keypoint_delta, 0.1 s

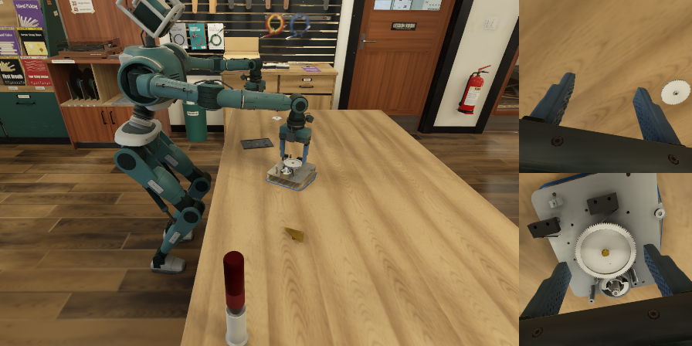R 136 516 1026, -1 100 0, 86 1 -51, 82. L -18 493 1635, 0 100 -1, 75 1 66, 66. Base. Camera 605, 1 50 87, 100 -1 0

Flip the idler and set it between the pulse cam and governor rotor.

R500485500500500500500500500 L539510520488499513511501491 B500500500
